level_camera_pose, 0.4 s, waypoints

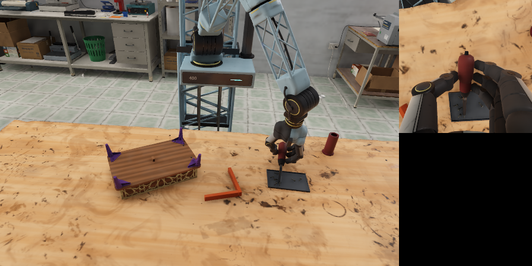R 339 646 832, 5 96 29, 96 3 -27, 29, tips 0 -27 175, 30 25 177, 0 26 177, -30 23 177. Camera 702, 1 56 83, 100 -2 0
R585661458505596529596503473029t500500500i500500500m500500500r500500500

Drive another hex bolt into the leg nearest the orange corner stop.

R585661457505596529596503473014t500520493i500489497m500489496r500490496
